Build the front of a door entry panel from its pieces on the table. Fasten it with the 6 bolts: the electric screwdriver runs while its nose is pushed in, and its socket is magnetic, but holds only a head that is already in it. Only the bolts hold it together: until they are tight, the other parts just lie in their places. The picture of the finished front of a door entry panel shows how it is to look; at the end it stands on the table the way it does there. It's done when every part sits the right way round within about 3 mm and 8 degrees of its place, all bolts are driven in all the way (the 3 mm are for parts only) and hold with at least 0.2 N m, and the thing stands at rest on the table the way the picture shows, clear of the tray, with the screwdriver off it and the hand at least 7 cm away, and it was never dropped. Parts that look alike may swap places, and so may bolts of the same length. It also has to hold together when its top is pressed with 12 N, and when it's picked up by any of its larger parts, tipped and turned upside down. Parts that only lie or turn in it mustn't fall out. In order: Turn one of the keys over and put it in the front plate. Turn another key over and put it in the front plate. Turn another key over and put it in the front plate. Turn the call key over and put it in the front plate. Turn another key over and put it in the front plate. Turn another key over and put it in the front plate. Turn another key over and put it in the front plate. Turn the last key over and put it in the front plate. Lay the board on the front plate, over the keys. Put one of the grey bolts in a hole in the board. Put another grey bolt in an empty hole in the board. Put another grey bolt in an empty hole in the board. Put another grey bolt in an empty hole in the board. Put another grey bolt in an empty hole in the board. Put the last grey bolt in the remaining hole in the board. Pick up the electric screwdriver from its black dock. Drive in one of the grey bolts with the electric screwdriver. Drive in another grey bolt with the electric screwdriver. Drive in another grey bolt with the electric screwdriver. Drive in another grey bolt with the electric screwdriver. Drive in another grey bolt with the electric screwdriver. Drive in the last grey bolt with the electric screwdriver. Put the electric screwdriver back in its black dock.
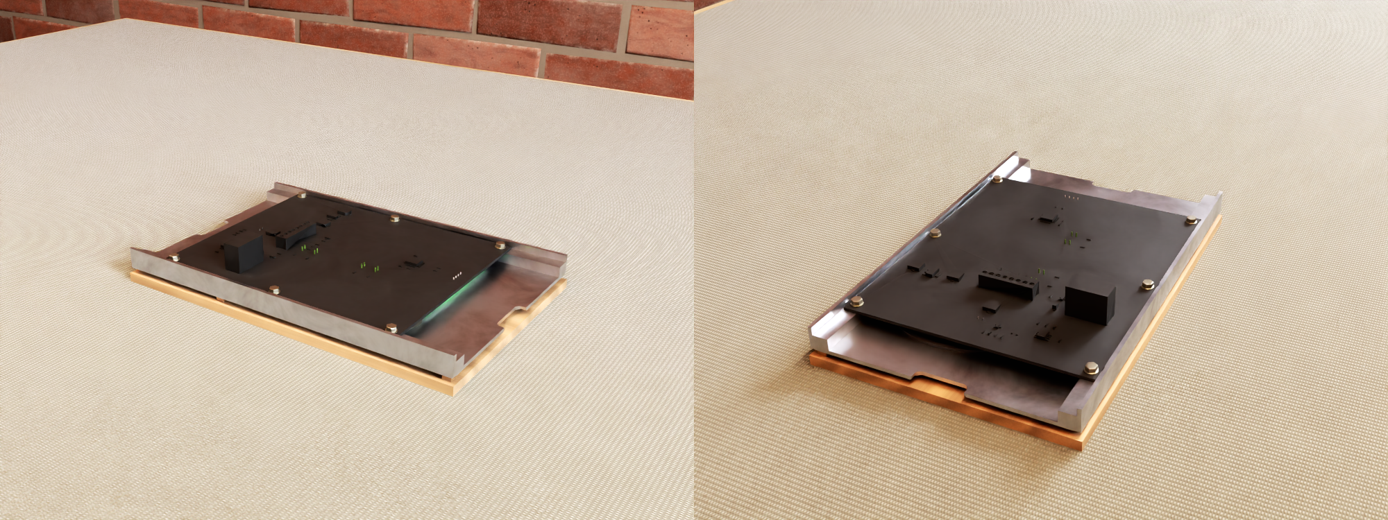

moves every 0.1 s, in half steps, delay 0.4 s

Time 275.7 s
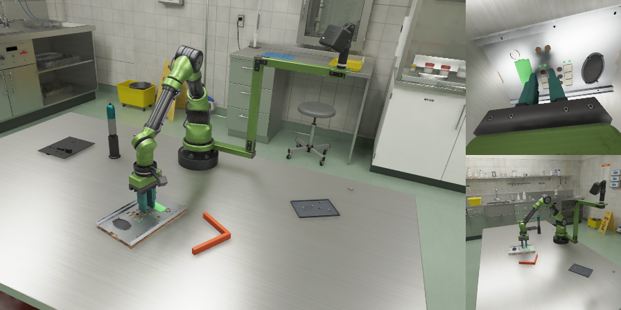C527 R445669487500600500443500418029e472559538

R500500500
hold
hold
hold
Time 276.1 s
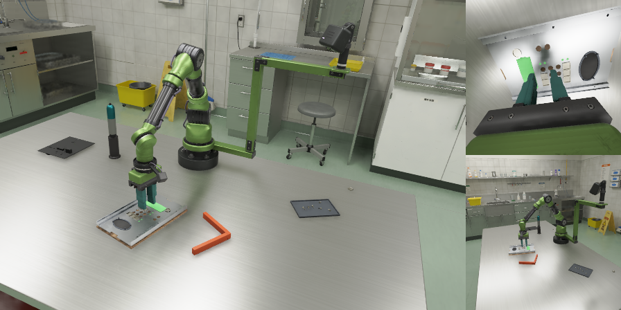C527 R445667487500600500443500418029e472558539

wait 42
R499490504
R500480508501502498505
R503468528499506496500
R505460549495510495511
R506460570494514492500
R507464589494516490507
R505466597492518490500
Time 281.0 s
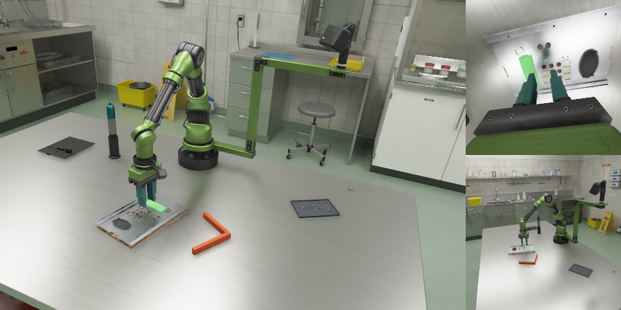C527 R445663490501600500442501419029e472556543

R496468596491522489500
R486470598489526489500
R475472599487528486500
R469474597485528486500
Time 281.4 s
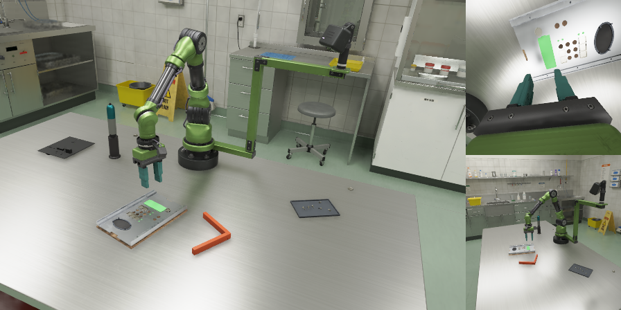C527 R446655508507600493432500426043e472547562

R463476596485528488500
R461480595484528489500
R461482595484528489500
R463486596484528491500
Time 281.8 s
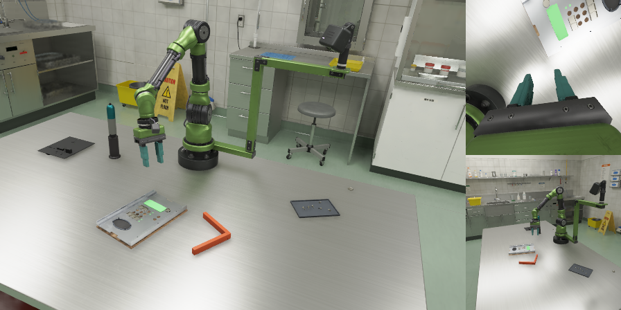C527 R441648529514597480419500441043e474544585

R463488596483528493500e525510546
R466490601483528493500
R468492603483528493500
R468494603483528495500e501504511
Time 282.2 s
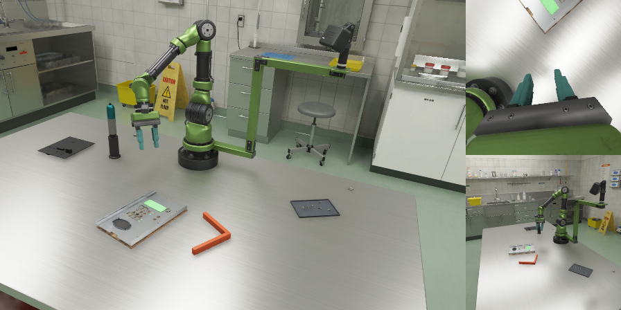C527 R433644549516592464408500460043e480545600

R467496605482528497500e490504514
R467498605484528498500e493516548
R470502604484528498500
R471508604482528499500e505540586
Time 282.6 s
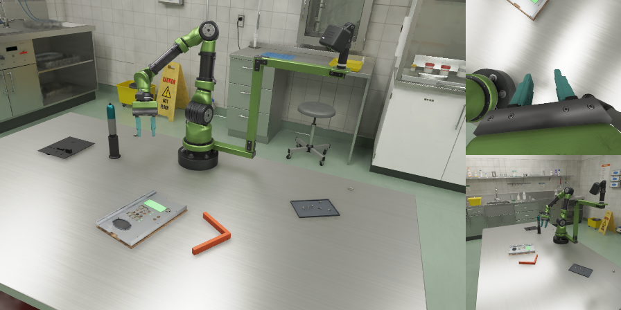C527 R427642571510585448402500481043e483547606

R473514607481528501500
R475522605481530501500
R474526603481530503500
R469530599482526503500
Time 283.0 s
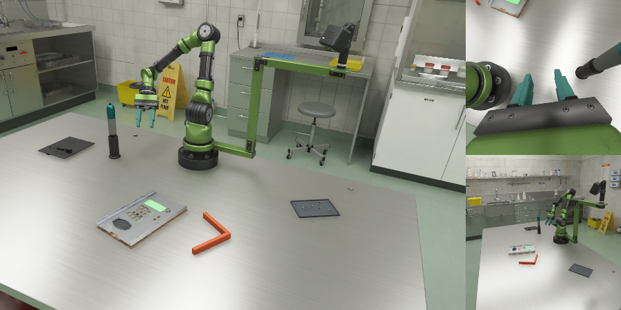C527 R420642593499576435400500502043e483553620

R462534593484520504500
R450536586489514503500
R441538577491508504500
R440540567493504504500
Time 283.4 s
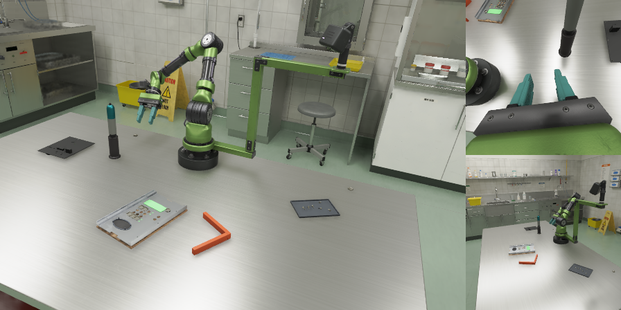C527 R414648615483565426403500523043e485566638

R447540558495502503500
R462542539498502501500
R479542523498502501500
R489534511
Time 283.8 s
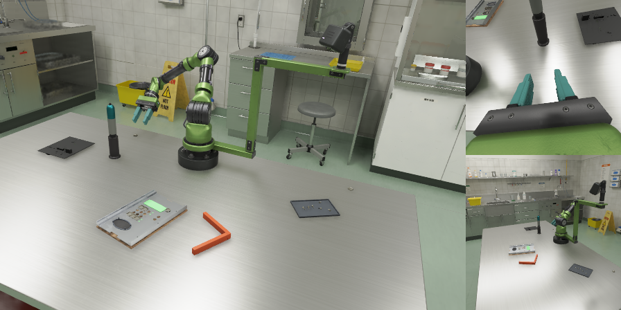C527 R403656632476558422404501529043e478583651

R496522505
R499510502
hold
hold
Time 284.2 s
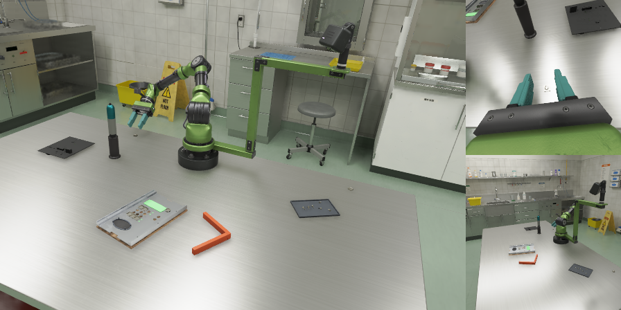C527 R397665638476555420405501530043e472593656

hold
hold
hold
hold
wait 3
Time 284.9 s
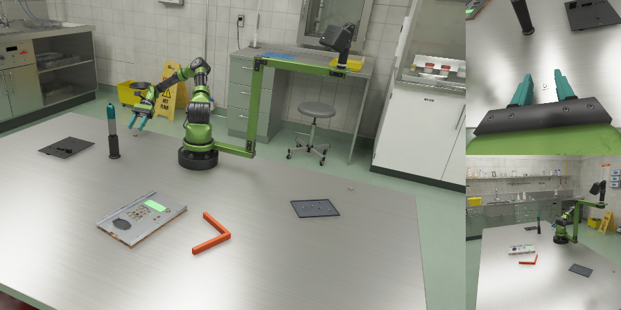C527 R397666638475556421405500530043e472594656

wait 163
R500502500500500500496
R502506501
R501512502
R503520503
R503526503500500500496
R504522501
R502516501500500500496
R500510500
